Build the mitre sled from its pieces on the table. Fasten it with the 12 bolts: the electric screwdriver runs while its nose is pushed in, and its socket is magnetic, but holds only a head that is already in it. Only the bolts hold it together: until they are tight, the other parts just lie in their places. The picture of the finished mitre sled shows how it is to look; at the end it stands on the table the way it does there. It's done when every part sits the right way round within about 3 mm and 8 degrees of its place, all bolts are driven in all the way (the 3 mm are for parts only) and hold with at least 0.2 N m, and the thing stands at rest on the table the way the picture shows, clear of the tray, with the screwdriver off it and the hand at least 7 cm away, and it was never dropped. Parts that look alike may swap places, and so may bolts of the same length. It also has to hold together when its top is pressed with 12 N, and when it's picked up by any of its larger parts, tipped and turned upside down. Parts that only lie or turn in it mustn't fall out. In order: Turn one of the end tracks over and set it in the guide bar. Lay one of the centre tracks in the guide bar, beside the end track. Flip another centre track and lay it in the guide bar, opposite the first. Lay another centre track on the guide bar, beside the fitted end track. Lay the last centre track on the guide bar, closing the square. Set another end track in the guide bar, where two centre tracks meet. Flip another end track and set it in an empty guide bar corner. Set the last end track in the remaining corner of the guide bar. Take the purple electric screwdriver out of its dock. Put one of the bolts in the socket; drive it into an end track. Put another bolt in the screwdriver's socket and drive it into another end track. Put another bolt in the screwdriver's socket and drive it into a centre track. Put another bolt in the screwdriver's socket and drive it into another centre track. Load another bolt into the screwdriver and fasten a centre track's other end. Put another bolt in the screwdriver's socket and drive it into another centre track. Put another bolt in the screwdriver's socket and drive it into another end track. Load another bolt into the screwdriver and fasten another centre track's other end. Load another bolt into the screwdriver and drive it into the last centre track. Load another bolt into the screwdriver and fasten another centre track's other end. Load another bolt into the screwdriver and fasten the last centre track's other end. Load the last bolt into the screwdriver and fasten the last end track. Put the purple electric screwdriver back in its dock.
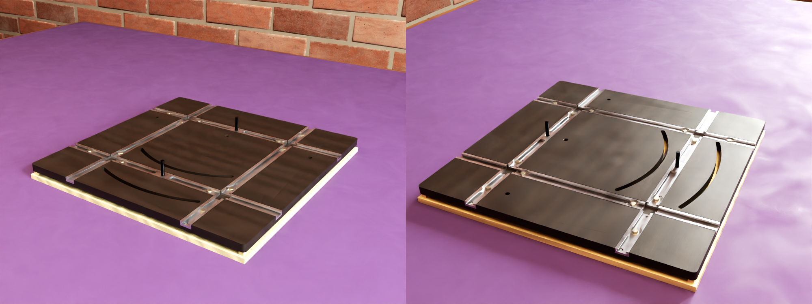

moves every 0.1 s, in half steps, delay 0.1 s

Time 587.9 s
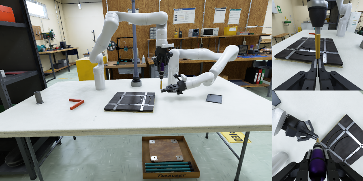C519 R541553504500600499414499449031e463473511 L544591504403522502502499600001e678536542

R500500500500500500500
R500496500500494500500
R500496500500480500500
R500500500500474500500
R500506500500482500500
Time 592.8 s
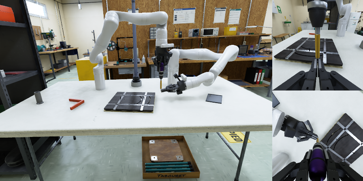C519 R541553504499600499411499454031e462473512 L544591504402522502502499600001e678536542

R500506500
R498508500500502498500
hold
R500502500
R502496500
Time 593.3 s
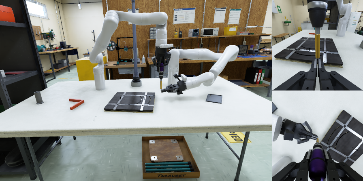C519 R541554504500600499408499462031e462472513 L544591504403522502502499600001e678536542

R502496500500512500500e502504498
R500498500500528500500
R500502500500524498500
R500506500500510498500
R500508500
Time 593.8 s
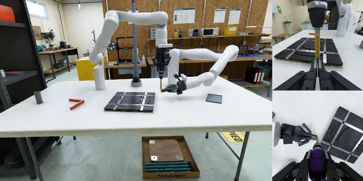C519 R541554504500600499403499475031e463472513 L544591504403522502502499600001e678536543

hold
R500504500500500500500
R500500500
R500500500
hold
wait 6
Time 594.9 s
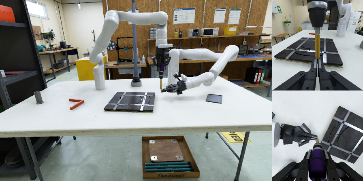C519 R541554504499600499403499475031e463472513 L544591504403522502502499600001e678536543

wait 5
R500498500
R500494500500502500500
R500494500500510500500
R502496500500520500500
R502496500500526500500
R500496500498524500500
R500498500498516498500
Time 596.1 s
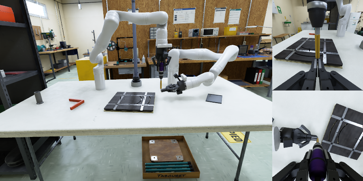C519 R541553504499600500401499488031e463472514 L544590504402522502502499600001e678536543

R500502500
hold
R500502500
hold
hold
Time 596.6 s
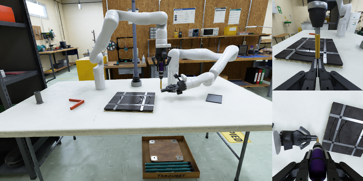C519 R541553504500600499400500495031e462471514 L544591504402522502502499600001e678536543

R500502500
R500506500
hold
hold
R500502500
R500498500500502500500
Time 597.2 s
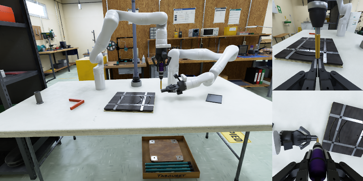C519 R541554504500600499400500495031e462471514 L544591504403522502502499600001e678536542

R500498498500514500500
R500500498500528500500
R500504500500522500500
R500506500
R500508500498502500500
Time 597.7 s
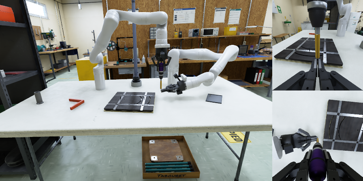C519 R541553504499600500400499508031e463470515 L544591504403522502502499600001e678536542

R498506500
R498502500500500500500
R500496500500502500500
R500498498500514500500
R500500500500526500500
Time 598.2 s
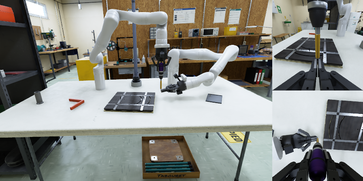C519 R541553504499600499400499510031e463470515 L544591504403522502502499600001e678536542

R500504500500522500500
R500508500
hold
R498506500500500500500
R498500500
